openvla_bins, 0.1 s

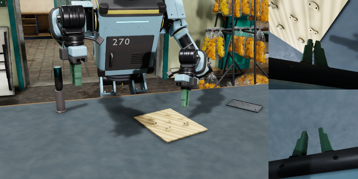R -193 -28 929, 0 95 31, 50 27 -83, 26. L 216 63 1191, -10 99 -10, 71 14 69, 6. Base. Camera 513, 0 -95 -32

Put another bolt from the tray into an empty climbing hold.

128 128 128 128 128 128 61 115 133 121 132 149 118 11 128 128 128
